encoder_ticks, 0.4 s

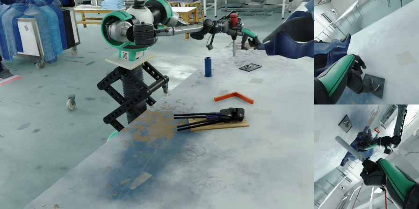R joints 108 32 -97 92 50 -8 -49, 677 67 284, 95 29 -9, -30 94 -17, 0, tips 36 64 103, 20 34 74, 6 33 74, -9 29 71, -21 27 69. L joints 58 39 -31 95 33 -83 45, 647 257 120, 7 -10 -99, -96 -28 -4, 17, tips 17 -25 107, 17 -70 108, 6 -43 74, -10 -40 66, -22 -39 60. Torso joints 178. Base. Camera 1188 -1606 720, -49 75 -43, 86 51 -9
3282,2415,939,3099,2619,1960,1492,0,36,64,103,20,34,74,6,33,74,-9,29,71,-21,27,69,2703,2495,1692,3133,2418,1102,2562,17,17,-25,107,17,-70,108,6,-43,74,-10,-40,66,-22,-39,60,178,0,0,2048

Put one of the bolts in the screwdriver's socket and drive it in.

3290,2415,934,3101,2626,1958,1493,0,33,74,96,20,44,51,5,41,51,-10,40,47,-23,40,45,2612,2573,1669,3190,2390,1142,2578,4,18,-33,107,18,-60,108,6,-43,74,-10,-40,65,-22,-39,60,178,0,0,2048
